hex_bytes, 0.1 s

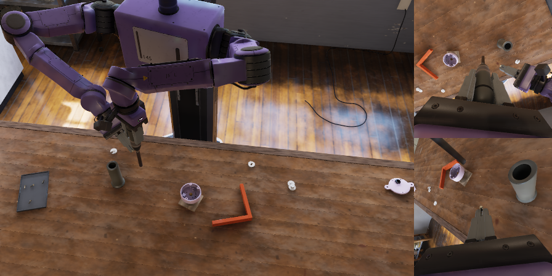R -263 1062 797, 56 69 -46, -83 44 -35, 2. L -215 873 698, 0 100 0, -75 0 66, 31. Base. Camera 1923, 0 79 62, 100 0 0

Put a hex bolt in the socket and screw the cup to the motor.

8527AD8D98318BA6DFFFF77271E802800800800FCF800800800
